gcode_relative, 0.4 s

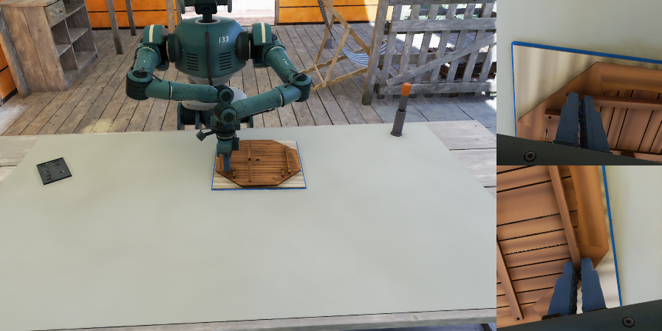R 322 59 31, 13 0 -99, 0 -100 0, 7. L 480 61 40, 0 -1 -100, -99 14 0, 5. Base. Camera 1610 95 793, -83 3 -55, 5 100 -1

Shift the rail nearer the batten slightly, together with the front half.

T1 G91 G1 X0.0 Y6.0 Z-6.1 A0.7 B-0.2 C-0.2 S0.0
T2 G91 G1 X0.0 Y0.0 Z0.0 A0.0 B0.0 C-0.2 S0.0
